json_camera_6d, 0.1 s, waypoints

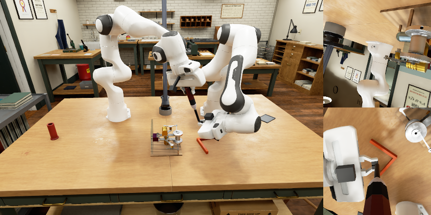R 133 -78 902, 35 84 42, -68 -8 72, 28. L 209 82 978, -70 4 71, -58 55 -60, 3. Camera 674, -1 -90 -43
{"right": {"position": [0.133, -0.078, 0.902], "rotation": [-0.638, 0.544, -0.544, -0.685, -0.078, 0.725], "gripper": 0.028}, "left": {"position": [0.209, 0.082, 0.978], "rotation": [0.418, 0.833, 0.363, -0.580, 0.552, -0.599], "gripper": 0.003}}

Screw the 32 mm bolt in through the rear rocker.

{"right": {"position": [0.133, -0.077, 0.904], "rotation": [-0.641, 0.539, -0.547, -0.686, -0.083, 0.723], "gripper": 0.000}, "left": {"position": [0.208, 0.078, 0.976], "rotation": [0.413, 0.841, 0.351, -0.590, 0.540, -0.600], "gripper": 0.000}}
